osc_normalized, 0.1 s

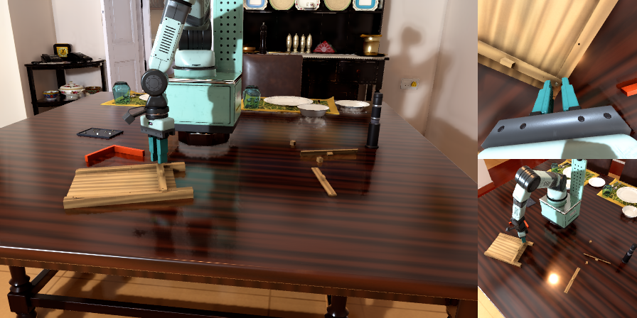R 367 -57 45, 0 0 -100, -52 -86 0, 20. Camera 1436 313 429, -94 -12 -33, -13 99 1

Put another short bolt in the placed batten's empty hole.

[-0.049, -0.067, 0.063, 0.020, 0.095, 0.033, 0.57]
